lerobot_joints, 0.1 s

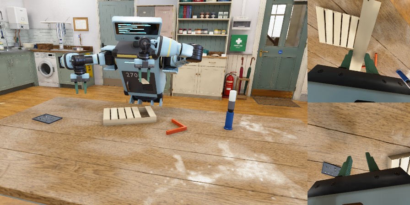R joints 113 61 -76 118 89 -98 32, 453 -288 131, 0 0 -100, -43 90 0, 41. L joints 138 37 -87 105 106 -99 -85, 476 155 247, 0 0 -100, -43 90 0, 36. Torso joints 347. Base. Camera 1623 489 491, -93 -22 -31, -24 97 2
{"right_j1.pos": 112.6, "right_j2.pos": 60.5, "right_j3.pos": -75.7, "right_j4.pos": 118.3, "right_j5.pos": 89.3, "right_j6.pos": -98.0, "right_j7.pos": 31.6, "right_grip.pos": 37, "left_j1.pos": 137.6, "left_j2.pos": 37.1, "left_j3.pos": -86.8, "left_j4.pos": 105.3, "left_j5.pos": 106.2, "left_j6.pos": -99.0, "left_j7.pos": -84.7, "left_grip.pos": 33, "t1.pos": 347.0, "forward.pos": 0.0, "left.pos": 0.0, "turn_left.pos": 0.0}

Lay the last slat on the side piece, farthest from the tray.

{"right_j1.pos": 113.4, "right_j2.pos": 60.5, "right_j3.pos": -75.3, "right_j4.pos": 118.4, "right_j5.pos": 89.9, "right_j6.pos": -98.6, "right_j7.pos": 31.8, "right_grip.pos": 37, "left_j1.pos": 134.8, "left_j2.pos": 38.3, "left_j3.pos": -90.9, "left_j4.pos": 108.6, "left_j5.pos": 102.2, "left_j6.pos": -93.6, "left_j7.pos": -83.9, "left_grip.pos": 1, "t1.pos": 341.7, "forward.pos": 0.1, "left.pos": 0.1, "turn_left.pos": 0.0}
